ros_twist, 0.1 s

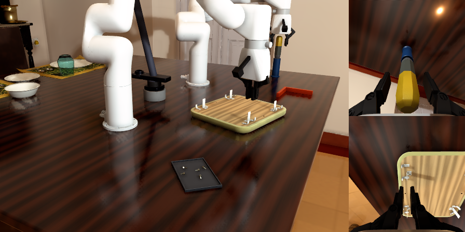R 479 -134 134, 0 -1 -100, -96 29 -1, 14. L 384 685 193, 0 0 -100, -91 -41 0, 66. Camera 766 -1201 454, -45 82 -35, 88 48 0

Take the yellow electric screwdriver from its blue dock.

right_twist: {linear: {x: 0.000, y: 0.000, z: 0.000}, angular: {x: 0.00, y: 0.00, z: 0.00}}
right_gripper: {position: 0.014}
left_twist: {linear: {x: 0.000, y: 0.000, z: 0.000}, angular: {x: 0.00, y: 0.00, z: 0.00}}
left_gripper: {position: 0.026}
